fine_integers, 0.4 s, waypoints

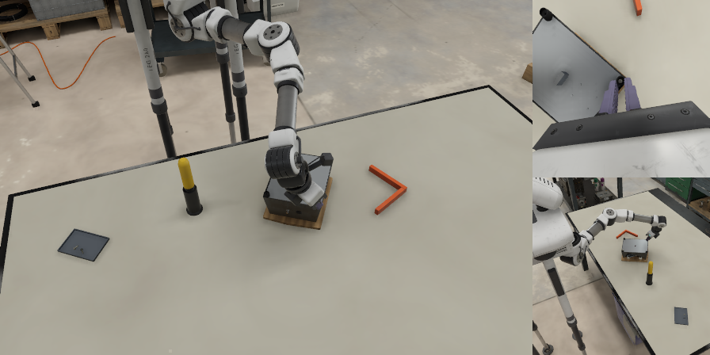R 855 177 109, -13 44 -89, 94 34 2, 13. Base. Camera 1525 -130 954, -67 18 -72, 30 95 -4
85486,17683,10923,-15662,-22464,-4076,1310,0,0,0

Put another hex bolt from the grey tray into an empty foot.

85506,17476,12456,-15676,-22480,-4056,1311,-6,-25,0
